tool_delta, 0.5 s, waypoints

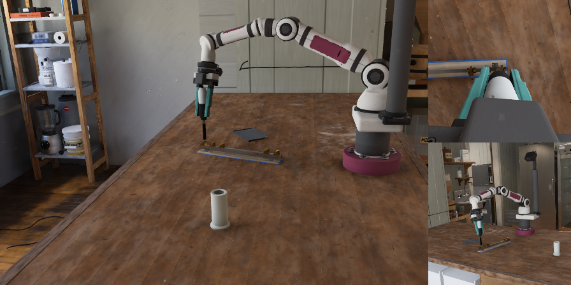R -57 369 1477, -15 97 -21, -81 0 58, 30. Camera 516, -1 31 95, 100 4 0

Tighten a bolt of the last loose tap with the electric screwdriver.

R495501507500500500470
